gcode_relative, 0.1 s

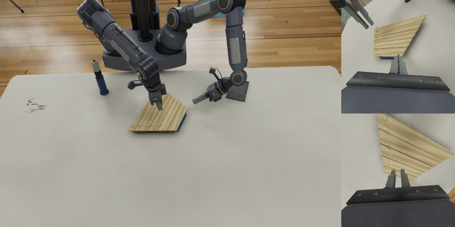R 524 98 130, -1 15 -99, -100 -9 -1, 14. L 459 262 81, 6 -81 -58, -86 25 -44, 2. Base. Camera 1290 173 1011, -63 -2 -77, 1 100 -4

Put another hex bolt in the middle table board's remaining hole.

T2 G91 G1 X11.8 Y-20.7 Z2.6 A-4.9 B5.4 C2.5 S0.2
